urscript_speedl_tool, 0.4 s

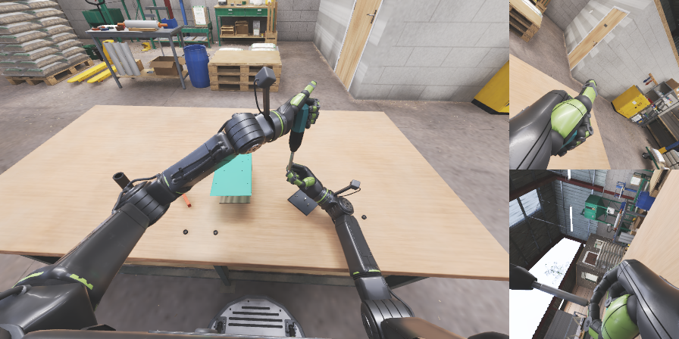R 104 429 392, -90 -43 -10, -12 2 99, 0, tips 18 39 106, 19 51 108, 7 44 67, -10 42 59, -21 40 54. L 178 216 391, 99 10 -1, -1 -3 -100, 0, tips 54 -100 78, 22 -36 69, 5 -35 72, -11 -35 74, -28 -43 78. Base. Head 2 47. Camera 1366, 0 73 68, 100 0 0

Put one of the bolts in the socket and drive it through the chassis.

speedl(in_tool([-0.001, 0.000, -0.004, -0.01, -0.22, 0.01]), a=5) # right
rq_move(255) # right
set_thumb([0.000, 0.000, 0.000]) # right
set_index([0.000, 0.000, 0.000]) # right
set_middle([0.000, 0.000, 0.000]) # right
set_ring([0.000, 0.000, 0.000]) # right
set_little([0.000, 0.000, 0.000]) # right
speedl(in_tool([-0.004, 0.001, 0.005, 0.00, 0.00, 0.00]), a=5) # left
rq_move(255) # left
set_thumb([0.003, 0.002, 0.002]) # left
set_index([0.000, 0.000, 0.000]) # left
set_middle([0.000, 0.000, 0.000]) # left
set_ring([0.000, 0.000, 0.000]) # left
set_little([0.000, 0.000, 0.000]) # left
set_base([0.000, 0.000, 0.000])
set_head([0.00, 0.00])
